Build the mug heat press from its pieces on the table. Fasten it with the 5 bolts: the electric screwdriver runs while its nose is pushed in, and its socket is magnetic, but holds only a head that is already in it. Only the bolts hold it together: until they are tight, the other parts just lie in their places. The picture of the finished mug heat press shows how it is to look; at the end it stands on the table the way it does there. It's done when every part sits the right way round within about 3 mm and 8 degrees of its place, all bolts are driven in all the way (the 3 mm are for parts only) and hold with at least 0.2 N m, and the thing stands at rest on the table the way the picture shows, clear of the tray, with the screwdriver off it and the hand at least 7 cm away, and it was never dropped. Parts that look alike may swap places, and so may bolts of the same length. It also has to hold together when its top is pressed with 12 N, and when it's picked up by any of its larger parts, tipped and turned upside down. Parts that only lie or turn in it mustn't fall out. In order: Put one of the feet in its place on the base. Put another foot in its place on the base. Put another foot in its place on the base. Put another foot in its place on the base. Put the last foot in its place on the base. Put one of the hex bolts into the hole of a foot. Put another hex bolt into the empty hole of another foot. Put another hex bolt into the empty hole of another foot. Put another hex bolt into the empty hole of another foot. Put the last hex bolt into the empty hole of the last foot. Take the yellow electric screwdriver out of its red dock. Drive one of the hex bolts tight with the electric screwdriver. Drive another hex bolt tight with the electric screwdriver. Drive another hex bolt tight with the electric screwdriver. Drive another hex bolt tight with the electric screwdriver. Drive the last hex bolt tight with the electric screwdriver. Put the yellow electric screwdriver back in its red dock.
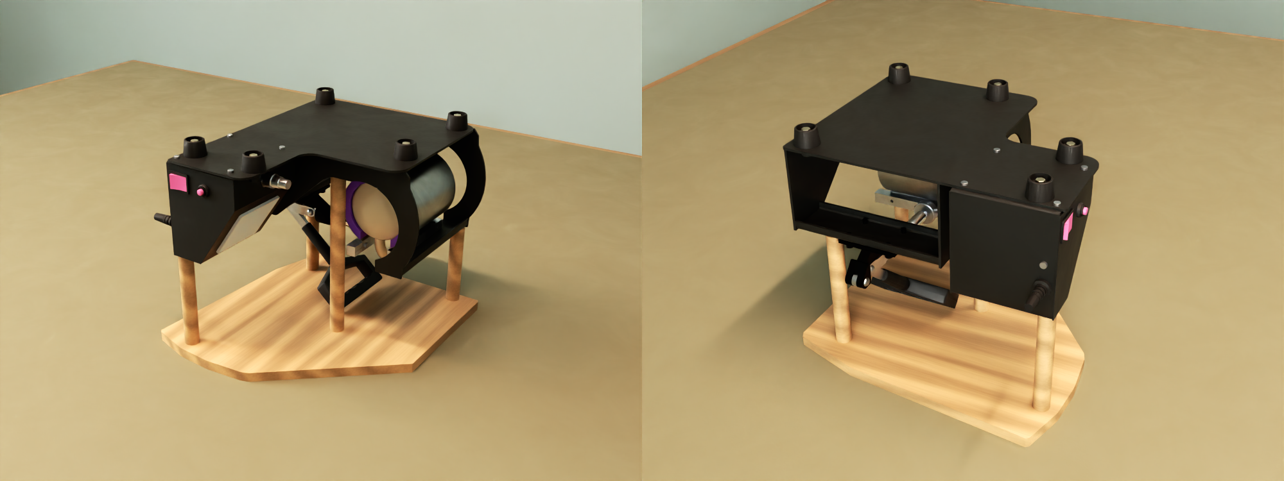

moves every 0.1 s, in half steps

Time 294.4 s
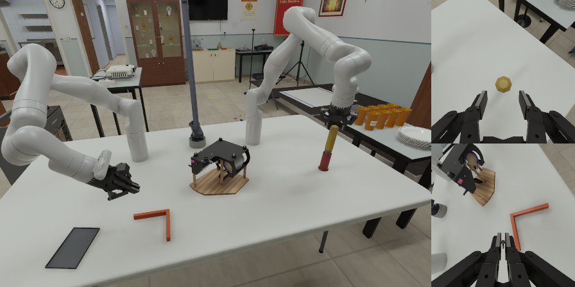C529 R428624399556573539508542410006e354529431 L625603475525587544587500450055e579501507

R575474551502482465500
R575474551500482464500
R574472548498484463500
R575472551498484463500
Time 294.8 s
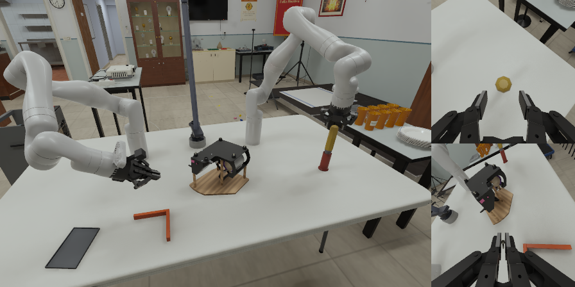C529 R444618410567558547530537412006e351534429 L625603475525587544587500450055e579501507

R577474552498486463500
R579474552497486463500
R579476552496488464500
R580476550497490463500
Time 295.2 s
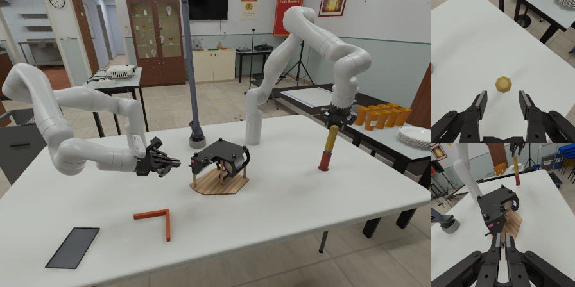C529 R461612421575540553547524415006e348542424 L625603475525587544587500450055e579501507

R579476552497492463500
R577478552495492462500
R573480550494494464500
R565488543497496467500
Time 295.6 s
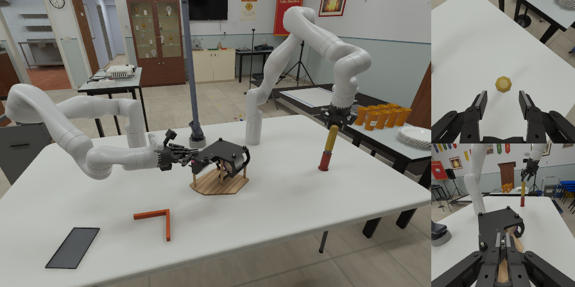C529 R477608432580521557557507418006e348556418 L625603475525587544587500450055e579501507

R554500533496498475500
R539510523497500484500
R519516511
R503518503501500498500
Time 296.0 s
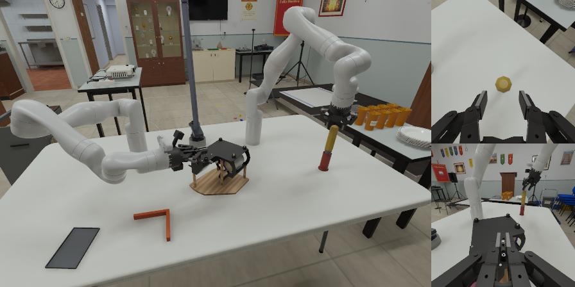C529 R483610436581514557557501418006e350567413 L625603475525587544587500450055e579501507

hold
R500504500
hold
hold
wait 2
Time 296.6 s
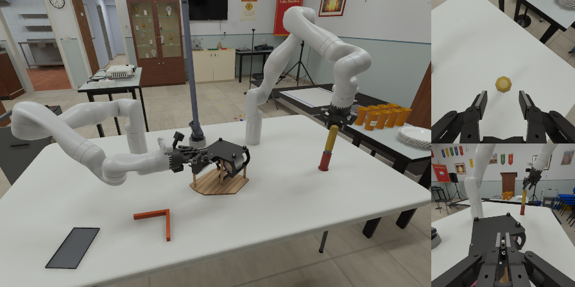C529 R483611436581514557558501418006e350568413 L625603475525587543587500450055e579501507

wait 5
R500502500
R501504498
R501508498
R501510498
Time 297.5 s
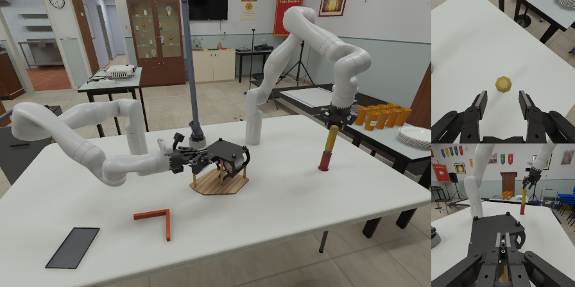C529 R483612436581514557558501418006e350569413 L625603475525587543587500450055e579501507

R500510500
R500508500
hold
hold
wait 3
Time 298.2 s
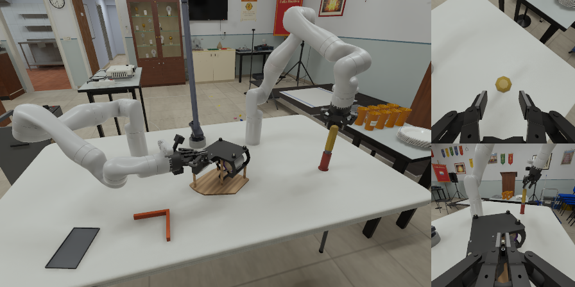C529 R483613436581514557558501418006e350570412 L625603475525587543587500450055e579501507

Re494512500
hold
hold
hold
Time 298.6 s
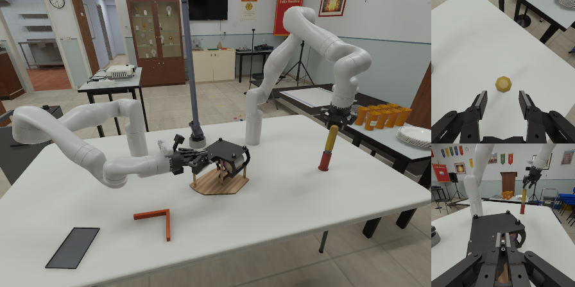C529 R483613436581514557558501418006e349572412 L625603475525587543587500450055e579501507

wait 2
R500502500
R500504500
R500504500
R500504500
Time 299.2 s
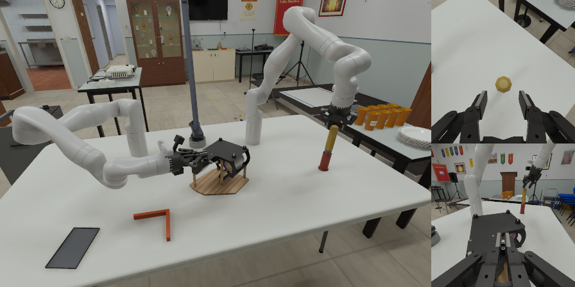C529 R483614436581514557558501418006e350572412 L625603475525587543587500450055e579501507

R500506500
R500506500
R500504500
hold
